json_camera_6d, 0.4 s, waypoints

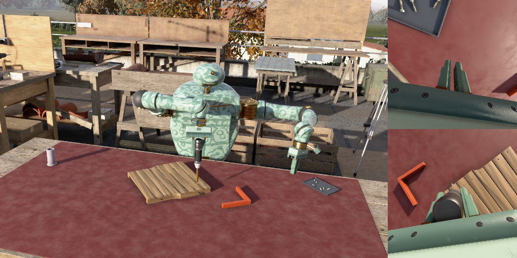R 19 109 1606, -2 100 -5, -100 -2 -3, 32. L 485 205 1774, -16 96 23, -70 5 -71, 8. Base. Camera 826, 3 -94 -33
{"right": {"position": [0.019, 0.109, 1.606], "rotation": [0.034, -0.052, -0.998, -0.999, -0.022, -0.033], "gripper": 0.032}, "left": {"position": [0.485, 0.205, 1.774], "rotation": [0.698, 0.278, -0.660, -0.697, 0.053, -0.715], "gripper": 0.008}, "base": [0.000, 0.000, 0.000]}

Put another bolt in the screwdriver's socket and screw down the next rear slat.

{"right": {"position": [0.019, 0.108, 1.606], "rotation": [0.034, -0.053, -0.998, -0.999, -0.022, -0.033], "gripper": 0.000}, "left": {"position": [0.582, 0.222, 1.779], "rotation": [0.903, 0.175, -0.391, -0.427, 0.281, -0.859], "gripper": 0.009}, "base": [0.000, 0.000, 0.000]}
